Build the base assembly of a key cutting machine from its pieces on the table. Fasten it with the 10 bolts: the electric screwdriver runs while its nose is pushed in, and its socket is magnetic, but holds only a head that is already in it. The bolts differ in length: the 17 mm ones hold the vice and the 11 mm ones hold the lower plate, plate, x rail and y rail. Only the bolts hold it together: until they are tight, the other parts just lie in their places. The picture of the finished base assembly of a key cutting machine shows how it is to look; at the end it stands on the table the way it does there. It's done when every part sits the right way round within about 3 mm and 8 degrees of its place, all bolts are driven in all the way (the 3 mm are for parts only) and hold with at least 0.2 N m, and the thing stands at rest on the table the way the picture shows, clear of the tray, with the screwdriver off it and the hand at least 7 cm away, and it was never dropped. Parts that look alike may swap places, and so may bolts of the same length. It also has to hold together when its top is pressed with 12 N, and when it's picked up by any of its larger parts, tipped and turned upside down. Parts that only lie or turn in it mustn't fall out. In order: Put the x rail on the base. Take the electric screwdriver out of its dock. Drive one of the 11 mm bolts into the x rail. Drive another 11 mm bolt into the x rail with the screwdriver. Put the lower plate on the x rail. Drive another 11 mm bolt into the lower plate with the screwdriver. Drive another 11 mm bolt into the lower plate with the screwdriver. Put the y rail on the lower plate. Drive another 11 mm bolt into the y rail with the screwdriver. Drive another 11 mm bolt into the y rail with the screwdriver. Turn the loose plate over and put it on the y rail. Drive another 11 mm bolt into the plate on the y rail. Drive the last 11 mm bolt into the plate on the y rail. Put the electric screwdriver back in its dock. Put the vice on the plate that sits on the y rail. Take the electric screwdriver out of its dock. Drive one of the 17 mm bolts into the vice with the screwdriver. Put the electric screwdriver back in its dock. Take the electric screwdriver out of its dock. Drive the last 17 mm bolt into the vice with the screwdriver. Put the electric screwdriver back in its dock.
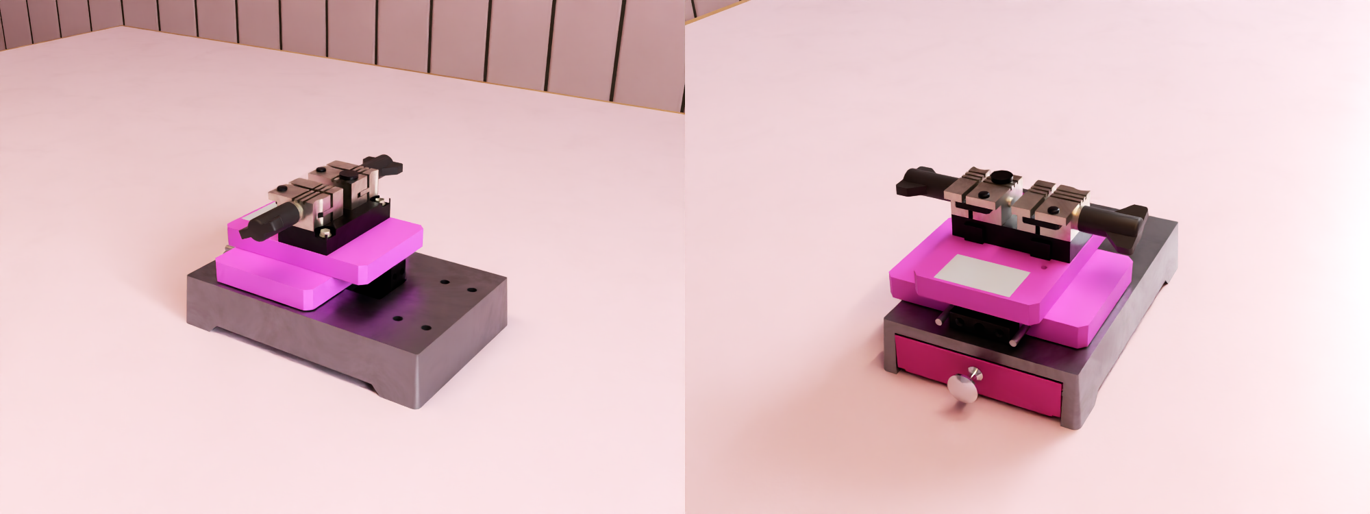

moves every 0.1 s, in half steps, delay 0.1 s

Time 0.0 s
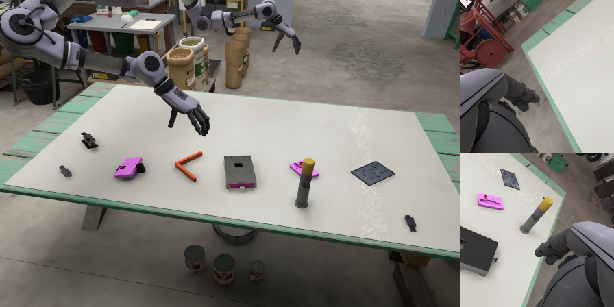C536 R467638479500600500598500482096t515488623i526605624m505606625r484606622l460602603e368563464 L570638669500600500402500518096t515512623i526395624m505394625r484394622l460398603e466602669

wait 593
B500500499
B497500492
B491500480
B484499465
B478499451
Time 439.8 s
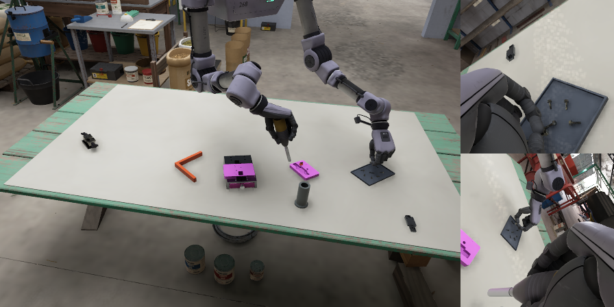C536 R545650482530591472590482540023t515527624i522565625m505564625r488557622l469559609e475628552 L644700516499600501493499600000t515460608i521448609m505455564r488458557l472461552e591620590

Rm499489495
Rm499489495
Rm499489495
Rm499489495
Rm499489495
Rm499489495
Rm499489495
Rm499489495
Rm499489495
Rm499489495
Rm499489495
Rm499489495
Rm499489495
Rm499489495
Rm499489495
Rm499489495
Rm499489495
Rm499489495
Rm499489495
Rm499489495
Rm499489495
Rm499489495 Lt500497499
Rm499489495 Li500504497
Rm499489495
Rm499489495 Lt501496498
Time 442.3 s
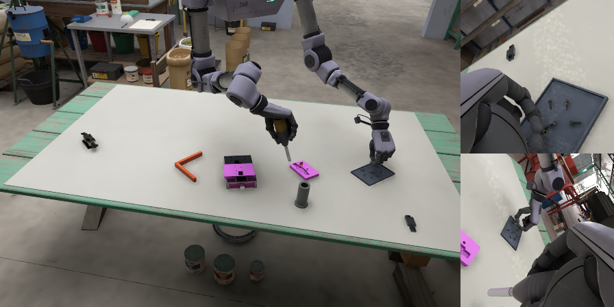C536 R545650482530591472590482540023t515527624i522565625m505564625r488557622l469559609e475628552 L644700516499600501493499600000t515460609i521448609m505455564r488458557l472461552e591620590

Rm499489495 Li500502499
Rm499489495
Rm499489495
Rm499489495
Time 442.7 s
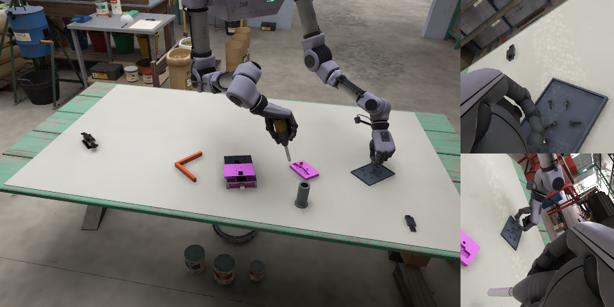C536 R545650482530591472590482540023t515527624i522565625m505564625r488557622l469559609e475628552 L644700516499600501493499600000t515459608i521449608m505455564r488458557l472461552e591620590

Rm499489495
Rm499489495
Rm499489496
Rm499489496
Rm499489495
Rm499489495
Rm499489495
Rm499489495
Rm499489495
Rm499489495
Rm499489495
Rm499489495
Rm499489495
Rm499489495
Rm499489495
R502498500m499489495
R510500500499500496500m499489495 L495496495496498501500
R523506501499500488500m499489495 L489492486491494504500
R541516501501500477500m499489495 L476484477483488508500
R562522500501498467500m499489495 L464478467476484512500
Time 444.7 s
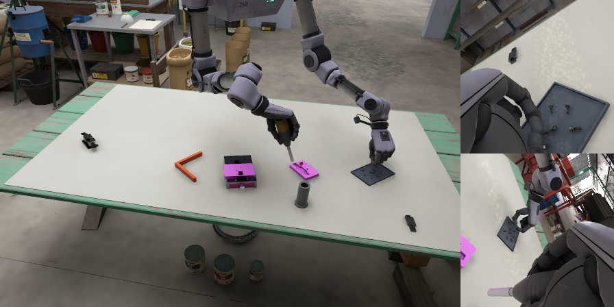C536 R547651482534590472589479540023t515527624i522565625m505564625r488557622l469559609e476628553 L643699514498600497491503600000t515459608i521449608m505455564r488458557l472461552e590621591

R578528500501498459500m499489495 L455472455469478517500
R586532499502500454500m499489495 L451470446464476521500
R588534498501500452500m499489495 L445474441460474524500
R582532498500498455500m499489496 L444482445461474526500
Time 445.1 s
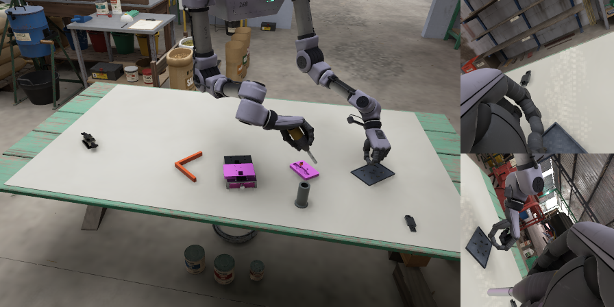C536 R564657482558577474579454541023t515527624i522565625m505563625r488557622l469559609e478628552 L633693504489596475474522594000t515459608i521449608m505455564r488458557l472461552e583624594

R573532497500498463500m499489496 L441486442460474530500
R564528493500500473500m499490496 L443484439460476532500
R551524490500500484500m499490495 L450484444464478531500
R535518490m499489495 L459484454471482527500
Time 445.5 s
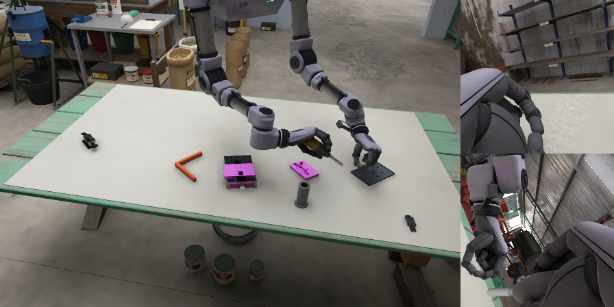C536 R581663482577558475563434541022t515527624i522565625m505563625r488557622l469559609e485627544 L620689490477580445450539578000t515459608i521449608m505455564r488458557l472461552e576624593

R521512493m499490495 L470488466478488521500
R513506495500500500500m499490496 L480492478485494514500
Rm499490496 L490496490
Rm499490496 L497498497499498502500
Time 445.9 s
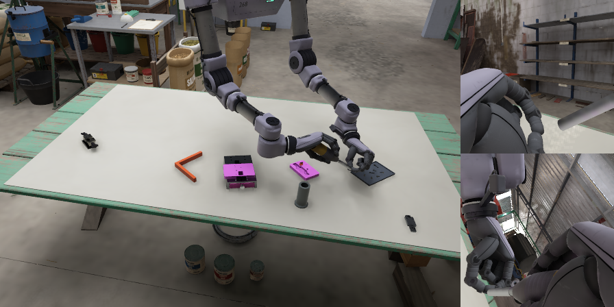C536 R587666480579556475561433541022t515527624i522565625m505563625r488557622l469559609e489625539 L613686481472566430437542565000t515459608i521449608m505455564r488458557l472461552e576624591

Rm499489495 L498500500
Rm499489495
Rm499489495
Rm499490496
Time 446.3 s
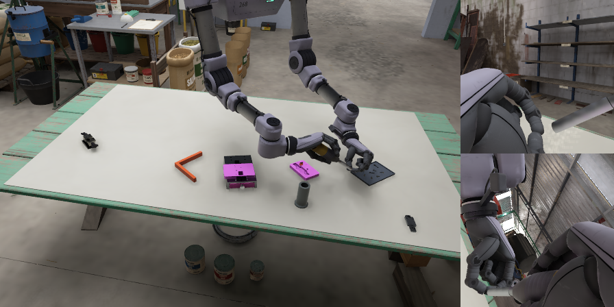C536 R587666480579556475561433541022t515527624i522565625m505563625r488557622l469559609e489625539 L612686481472565429436542564000t515459608i521449608m505455564r488458557l472461552e575624591

Rm499490496
Rm499490496
Rm499489495
Rm499489495
Rm499489495
Rm499490496
Rm499490496
Rm499489496
Rm499489495
Rm499489495
Rm499489495
Rm499490495
Rm499490495
Rm499490496
Rm499489496
Rm499489496
Rm499489495
Rm499489495
Rm499489495
Rm499490495
Rm499490495
Rm499490495
Ri498474490m499489496
Rt505538484m499489496
Rm499489496
Rm499489495
Rm499489495
Rm499489495
Rm499490495
Rm499490495
Rm499490495
Rm499489495
Rm499489495
Rm499489495
Rm499490495
Rm499490495
Rm499489495
Rm499489496
Rm499489496
Rm499489495
Rm499489495
Rm499489495
Rm499490495
Rm499490495
Rm499490495
Rm499489495
Rm499489496
Rm499490496
Rm499490495
Rm499489495
Rm499489495
Rm499490495
Rm499490495
Rm499490495
Rm499489496
Rm499489496
Rm499490496
Rm499490495
Rm499490495
Rm499490495
Rm499490495
Rm499490496
Rm499490496
Rm499490496
Rm499489495
Rm499489495
Rm499489495
Rm499489495
Rm499489495
Rm499490496
Rm499490496
Rm499489495
Rm499489495
Rm499489495
Rm499490495
Rm499490496
Rm499490496
Rm499490496
Rm499489495
Rm499489495
Rm499489495
Rm499490496
Rm499490496
Rm499490496
Rm499489495
Rm499489495
Rm499489495
Rm499490496
Rt504539484m499490496
Rm499490495
Rm499489495
Rm499489495
Rt506539483m499489495
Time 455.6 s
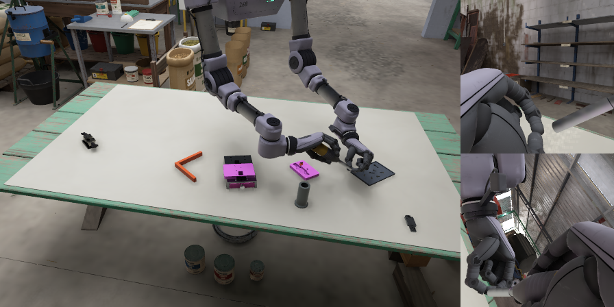C536 R587666480579556475561433541023t514527624i522565626m505563625r488557622l469559609e489625539 L612686481472565429436542564000t515459608i521449608m505455564r488458557l472461552e575624591

Rm499490495
hold
hold
Rm499490496
Rm499490496
Rm499490496
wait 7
Rt506539483
Rm499490496
Rm499490496
Rm499490496
hold
hold
hold
Rm499490496
Rm499490496
Rm499490496
Rt507539483
hold
Rt506539483m499490496
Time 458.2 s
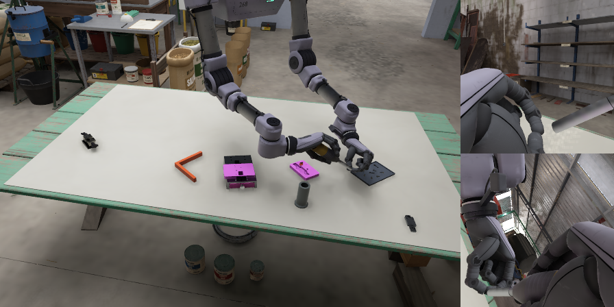C536 R587666480579556475561433541023t515527625i522565626m505563625r488557622l469559609e489625539 L612686481472565429436542564000t515459608i521449608m505455564r488458557l472461552e575624591

Ri498474489m499490496
Rm499490496 L502500501
R490494500501500504500m499490496 L508498506501504496500t501499499i500500499m500501502r500500502l500501501
R478488501500500510500m499490496 L514496515506508488500t501503500i501496501m500501506r500501505l500501504
R456478504499500521500 L523494530510514479500t501506500i501493501m500502508r500502507l501502506
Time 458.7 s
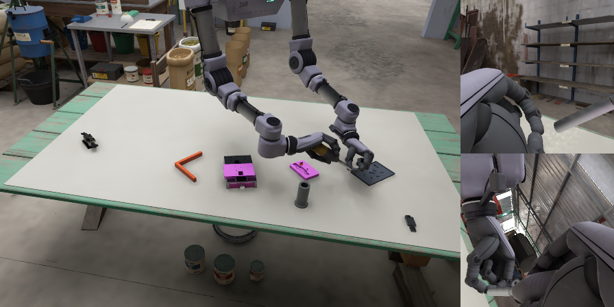C536 R586666480578557475562433541022t515527625i522565626m505563625r488557622l469559609e489625540 L613686482472566430437543565000t515459608i521449608m505455565r488458558l472461552e576624591

R437468504499502529500 L532492542515520474500t500506501m500501507r500502507l500501506
R423462505500502535500m499490495 L543490552519526467500m500500504
R415458503499502539500m499490495 L549490554522532462500m500499502r500500502
R408456503497502542500 L552488558526536461500
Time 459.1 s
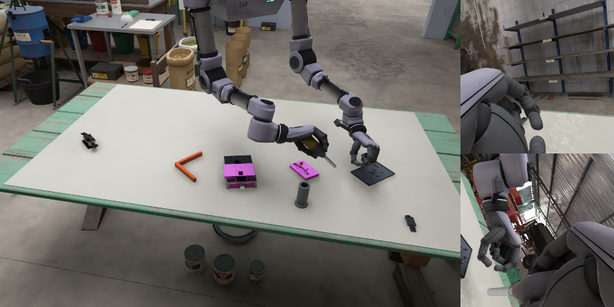C536 R573661481566571474574447541022t515527625i522565626m505563625r488557622l469559609e483627548 L620684491476577441456545577000t515465608i522442609m505457573r489460566l473462559e577625597

R413460504499502541500m499490496 L550490556527534465500
R419462504501502539500m499490496 L550490556527536467500
R429466502499500533500t505539483m499490496 L549490554528538471500
R449476502500500525500m499490496 L547488551525536476500
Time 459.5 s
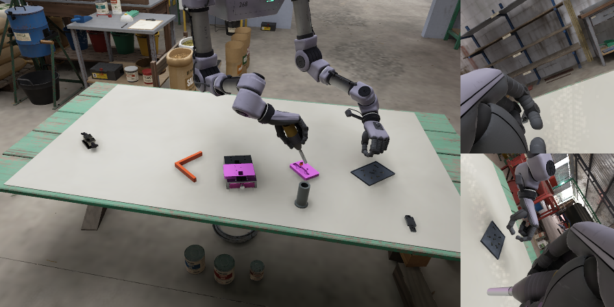C536 R553653482542587473587471540022t515527625i522565626m505563625r488557622l469559609e477628553 L631683504487592463490536593001t515465609i522442609m505456574r489460566l473462560e585625602

R467486501500500516500m499490496 L537490543522532480500
R484492502 L526494531517522486500
L517496519510514491500
L506498509505506497500
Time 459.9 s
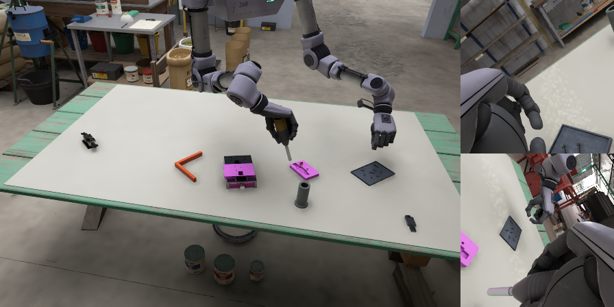C536 R545649482531591472590482540022t515527625i522565626m505563625r488557622l469559609e476628553 L639681514495598480516520597001t515466609i522442609m505456574r489460566l473462560e593622603

hold
Rm499490495
Rm499490495
hold
Rm499490496
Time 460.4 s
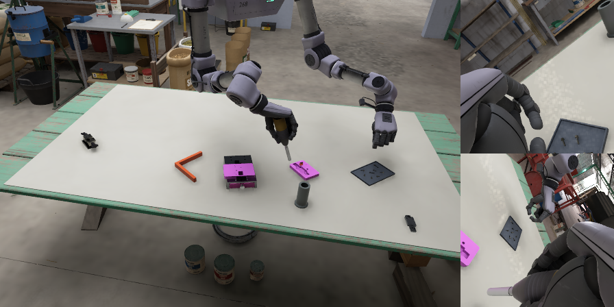C536 R545649482530591472590482540022t515527625i522565626m505563625r488557622l469559609e476628552 L640681516496598483519518597001t515465609i522442609m505456574r489460566l473462560e594622603

Rm499490496
Rt504539483m499490496
Rm499490496
hold
Rm499490495
Rt506539483m499490495
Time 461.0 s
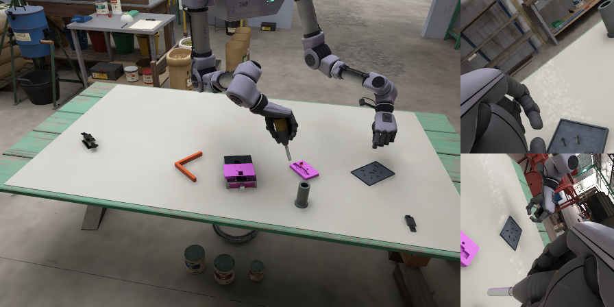C536 R545649482530591472590482540022t514527624i522565626m505563625r488557622l469559609e476628552 L640681516496598483519518597001t515465609i522442609m505456574r489460566l473462560e594622603

Rm499490495
Rm499490496
Rm499490496
Rm499490496
Rm499490496
Rm499490496
Rm499490496
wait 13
Rm499490496
Rm499490496
Rm499490496
hold
hold
hold
hold
hold
Rm499490496
Rm499490496
Rm499490496
hold
hold
hold
Rm499490496
Rm499490496
Rm499490496
Rm499490496
Rm499490496
Rm499490496
Rm499490496
Rm499490496
Rm499490496
Rm499490496
Rt506539483m499490496
Rm499490496
Rm499490496
Rm499490496
Rm499490496
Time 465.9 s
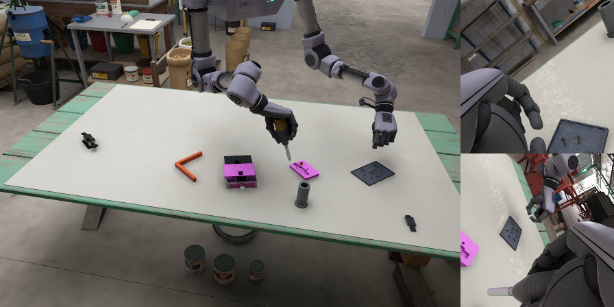C536 R545649482530591472590482540022t515527624i522565626m505563625r488557622l469559609e476628552 L640681516496598483519518597001t515465609i522442609m505456574r489460566l473462560e594622603

Rm499490496
Rm499490496
Rm499490496
Rm499490496
Rm499490496
Rm499490496
hold
hold
hold
hold
hold
hold
hold
hold
hold
hold
hold
hold
hold
hold
hold
hold
Rm499490495
Rm499490495
hold
Rm499490496
Rm499490496
Rm499490496
Rm499490496
Rm499490496
Rm499490496
Rm499490496
Rm499490496
Rm499490496
Rm499490496
hold
hold
hold
hold
hold
hold
hold
hold
hold
hold
hold
hold
hold
hold
hold
hold
hold
hold
hold
hold
hold
hold
hold
hold
hold
hold
hold
hold
hold
hold
hold
hold
hold
Rm499490495
Rm499490495
hold
Rm499490496
Rm499490496
Rm499490496
Rm499490496
Rm499490496
Rm499490496
hold
hold
hold
hold
hold
hold
hold
hold
hold
hold
hold
hold
hold
hold
hold
hold
hold
hold
hold
hold
hold
hold
hold
hold
hold
Rt505539483
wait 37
B500500492
B500500476
L500500498 B500500459
B500499446
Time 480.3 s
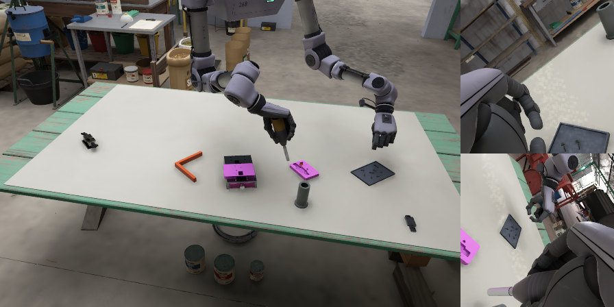C536 R542649481530591471591482538022t515527624i522565626m505563625r488557622l469559609e475628553 L638681512496598483522518596001t515466609i522442609m505456574r489460566l473462560e594622600

B500499440
B500500443
B500500454
B500500470
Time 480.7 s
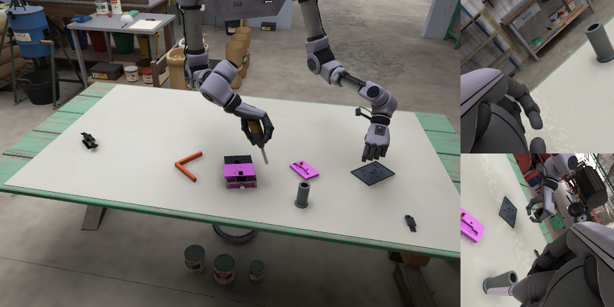C536 R522649478525591467596482522022t515527624i522565626m505563625r488557622l469559609e468628560 L622681491493598484538518591001t515465609i522442609m505456574r489460566l473462560e594622586

B500500487
hold
hold
hold
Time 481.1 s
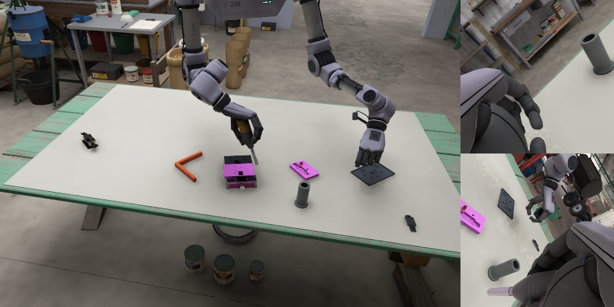C536 R516649477523591466597482517022t515527624i522565626m505563625r488557622l469559609e466628563 L617681486492598484543517589001t515466609i522442609m505456574r489460566l473462560e593622582

hold
hold
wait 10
L500500500500498500500
R498498500 L503502503500490502500
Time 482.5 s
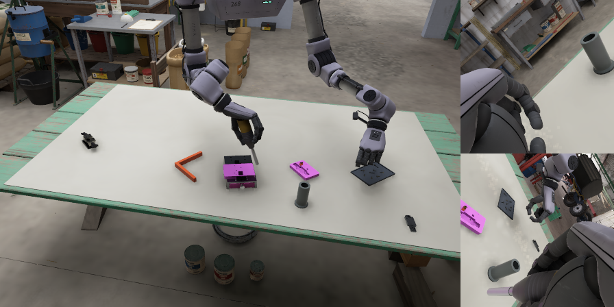C536 R516649477523591466597482517022t515527624i522565626m505563625r488557622l469559609e467628563 L617681486492598484543518589001t515465609i522442609m505456574r489460566l473462560e593622582

Rt506539483 L506506509503480503500
R498498499 L509512514507466503500
L512514518507452504500
L515516521507442504500
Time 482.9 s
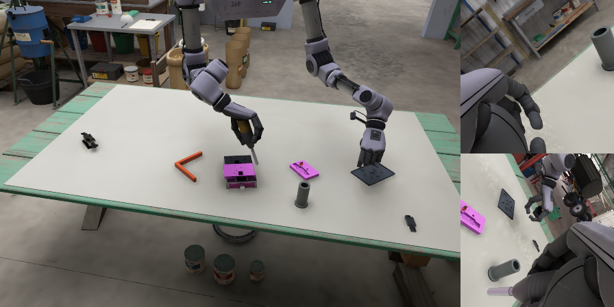C536 R516649477523591466597482517022t515527624i522565626m505563625r488557622l469559609e466628563 L618682488493599486528516595001t515466609i522442609m505456574r489460566l473462560e591623585

L518518527509436504500
L518518525509434504500
L518520525509434504500
L520520524509434502500
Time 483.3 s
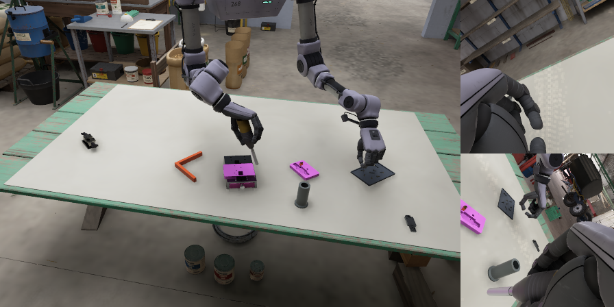C536 R516649477523591466597482517022t515527624i522565626m505563625r488557622l469559609e466628562 L622686493494599489483510598001t515465609i522442609m505456574r489460566l473462560e583626591

L520520526509434502500
L520522524508434500500
L520522524508434500500
L520520524508432500500
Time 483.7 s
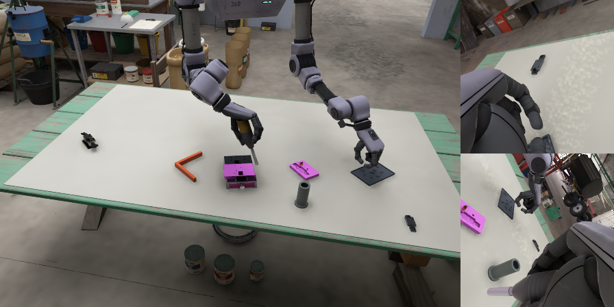C536 R516649477523591466597482517022t515527624i522565626m505563625r488557622l469559609e466628562 L627690499496600493439503579001t515465609i522442609m505456574r489460566l473462560e575627591

L518518525506432499500
L520518526508432498500
L520520526508434498500
L520516522505442497500
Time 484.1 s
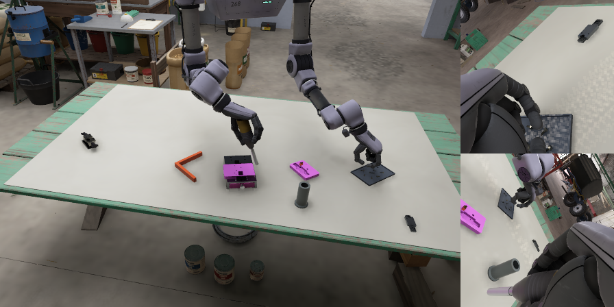C536 R516649477523591466597482517022t515527624i522565626m505563625r488557622l469559609e466628562 L631695505498600497408499540001t515466609i522442609m505456574r489460566l473462560e572627586

L514514517505452497500
L509510512504468499500
Rt505539483 L505506505502480500500
hold
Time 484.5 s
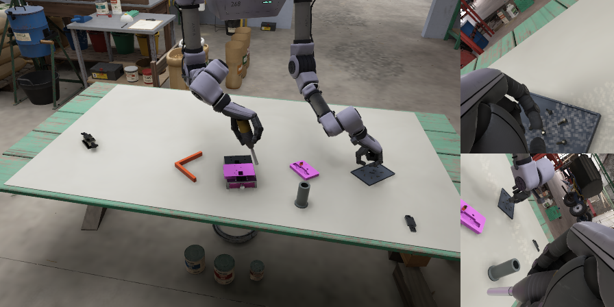C536 R516649477523591466597482517022t515527624i522565626m505563625r488557622l469559609e466628563 L634698508500600499400500506001t515465609i522442609m505456574r489460566l473462560e574625580

L500500500502498500500
hold
hold
hold
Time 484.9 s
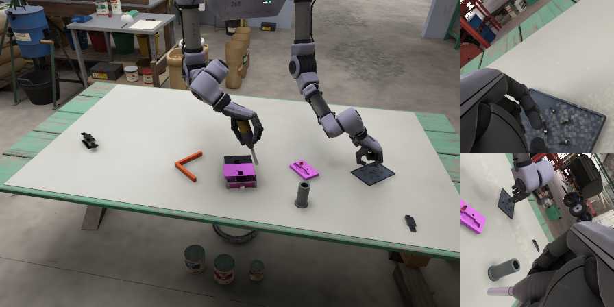C536 R516649477523591466597482517022t515527624i522565626m505563625r488557622l469559609e466628562 L634698509500600500400500502001t515466609i522442609m505456574r489460566l473462560e574625579

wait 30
L500506498
L499512496
L499520494
L500528492
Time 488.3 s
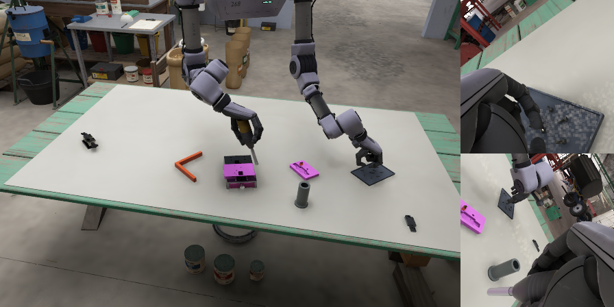C536 R516649477523591466597482517022t515527624i522565626m505563625r488557622l469559609e466628562 L634700509500600500400500502001t515465609i522442609m505456574r489460566l473462560e574625578

L501532494500498500500
L499530494
L499524496
L500518498
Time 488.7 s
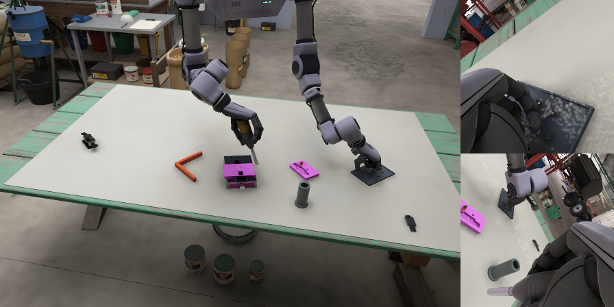C536 R516649477523591466597482517022t515527624i522565626m505563625r488557622l469559609e466628562 L634706507500600500400500501001t515465609i522442609m505456574r489460566l473462560e576623574

L500512498
L500508498
L500504498
hold
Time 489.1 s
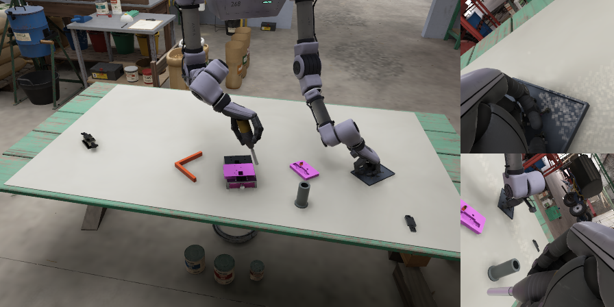C536 R516649477523591466597482517022t515527624i522565626m505563625r488557622l469559609e466628563 L634709507500600500400500501001t515465608i522442609m505456574r489460566l473462560e577622571

hold
hold
Lt501500501
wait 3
Lt500501501
L500504500
Lt500499501i500502501
Lt500496501i500504501
Li500504500
L499502502t500496500i500505500
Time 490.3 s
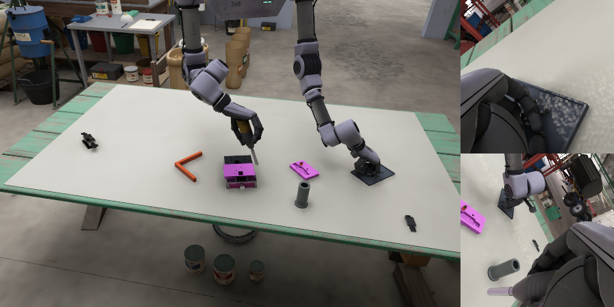C536 R516649477523591466597482517022t515527624i522565626m505563625r488557622l469559609e466628562 L634709507500600500400500501000t516462608i522445610m505456574r489460566l473462560e577622571

Lt500497500i500505500
Lt500497500
Lt500500499i500501499
Lt501498498i500502498m500500498r500500498l500500498
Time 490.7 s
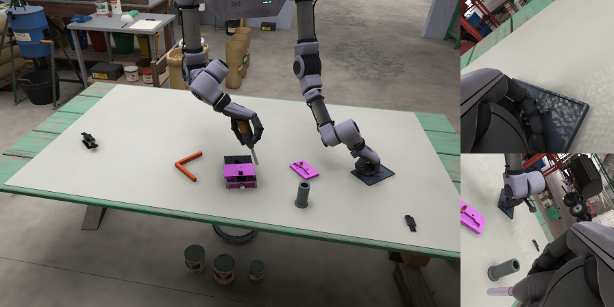C536 R516649477523591466597482517022t515527624i522565626m505563625r488557622l469559609e466628562 L634708507500600500400500501000t515460609i521449610m505456574r489460566l473462560e577622571

Lt501497498i500503497m500500497r500500497
Lm500500497l500500497
Lm500500497r500500497
Lm500500497r500500497l500500498
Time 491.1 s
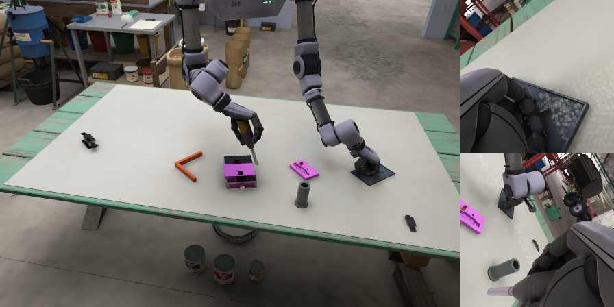C536 R516649477523591466597482517022t515527624i522565626m505563625r488557622l469559609e466628562 L634709507500600500400500501000t516460608i521448609m505456571r489460563l473462557e577622571

L498498500m500500497l500500498
L498494500m500500497r500500497l500500498
L500486500m500500497l500500498
L500478500m500500497r500499498l500499498
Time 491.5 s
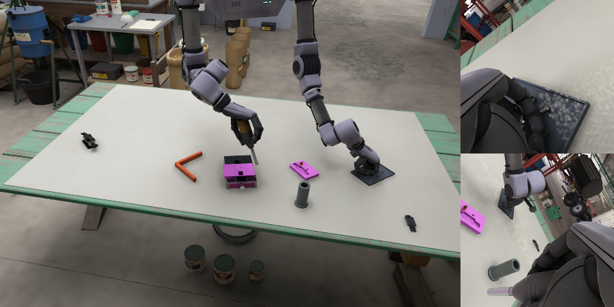C536 R516649477523591466597482517022t515527624i522565626m505563625r488557622l469559609e466628562 L634708507500600500400500501000t516460608i521448609m505456567r489460560l473462555e576623572

L500470500m500499498
L500470500r500499499l500499499
L500476498r500499499l500499499
L500482500r500499499
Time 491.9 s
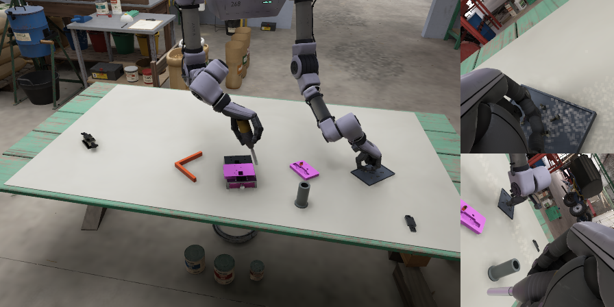C536 R516649477523591466597482517022t515527624i522565626m505563625r488557622l469559609e466628562 L634702507500600500400500501000t516460608i521448609m505455565r488459558l473461553e575624575

hold
L500498500
hold
hold
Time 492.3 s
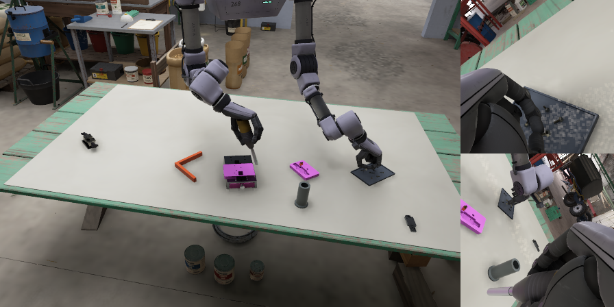C536 R516649477523591466597482517022t515527624i522565626m505563625r488557622l469559609e466628562 L634700507500600500400500501000t516460608i521448609m505455565r488458558l472461552e574624576

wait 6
Li500504498
hold
hold
hold
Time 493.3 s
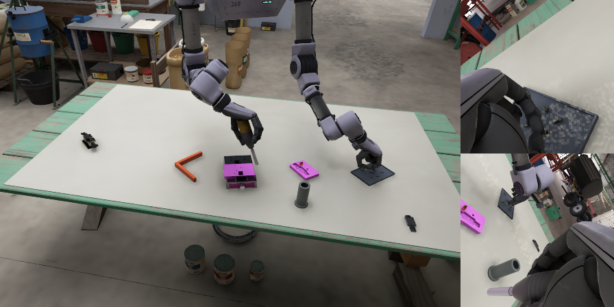C536 R516649477523591466597482517022t515527624i522565626m505563625r488557622l469559609e466628562 L634700507500600500400500501000t516460608i521448609m505455565r488458558l472461552e574624576

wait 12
L500502500
L497504503
L493508504
L489516507
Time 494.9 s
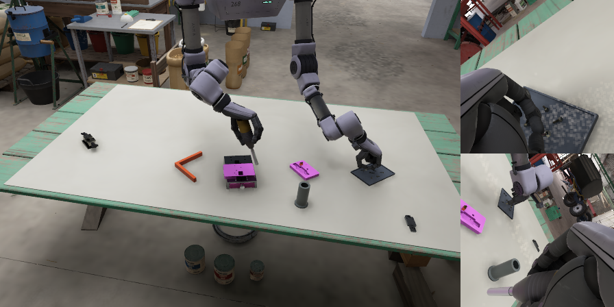C536 R516649477523591466597482517022t515527624i522565626m505563625r488557622l469559609e466628562 L634701507500600500400500501000t516460608i521449609m505455565r488458558l472461552e574624576

L487520507
L487522507
L491522506
L497520503
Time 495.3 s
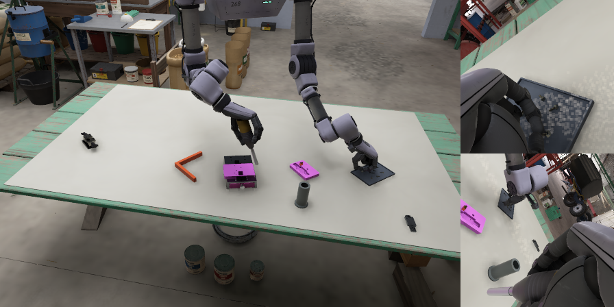C536 R516649477523591466597482517022t515527624i522565626m505563625r488557622l469559609e466628562 L631705509500600500400500501000t516460608i521449609m505455565r488458558l472461552e573624576

L500514500
L502508500
L500504500
L500502500
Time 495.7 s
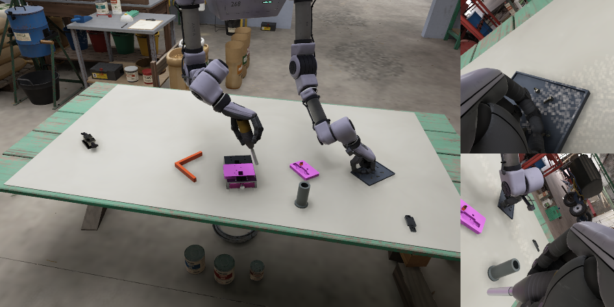C536 R516649477523591466597482517022t515527624i522565626m505563625r488557622l469559609e466628562 L631708509500600500400500501000t516460608i521449609m505455565r488458558l472461552e573624575

hold
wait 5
Lt501498499i500503498
Lt500499500i500501500
Lt500501500i500499500
